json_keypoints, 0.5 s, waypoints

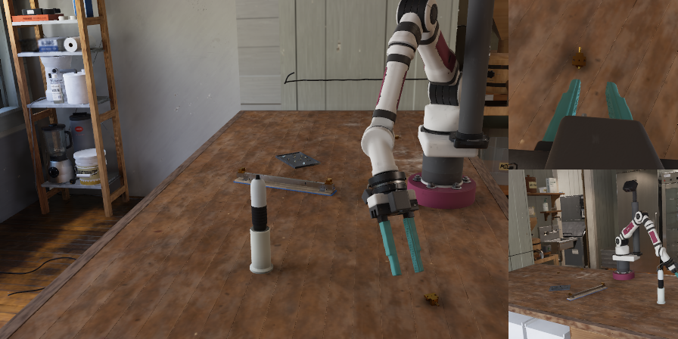R 122 485 47, -22 50 -84, 92 40 -1, 32. Camera 206 1356 516, 20 -93 -31, -98 -20 -4
{"arm": {"points": [148.5, 425.0, 147.3, 97.8, 474.6, 47.1, 145.5, 495.2, 46.6]}}

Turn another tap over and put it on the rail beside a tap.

{"arm": {"points": [121.0, 441.3, 132.0, 67.3, 492.2, 34.0, 114.1, 514.6, 33.7]}}
